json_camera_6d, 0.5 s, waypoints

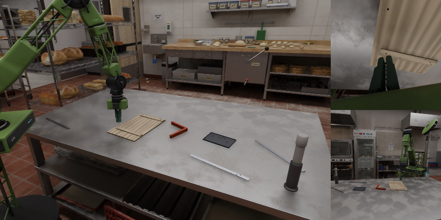R -276 76 1305, 2 97 23, 100 0 -6, 5. Base. Camera 601, -3 -93 -38
{"arm": {"position": [-0.276, 0.076, 1.305], "rotation": [0.063, -0.226, 0.972, 0.998, -0.001, -0.065], "gripper": 0.005}, "base": [0.000, 0.000, 0.000]}

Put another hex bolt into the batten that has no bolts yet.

{"arm": {"position": [-0.275, 0.092, 1.310], "rotation": [0.063, -0.226, 0.972, 0.998, -0.001, -0.065], "gripper": 0.000}, "base": [0.000, 0.000, 0.000]}
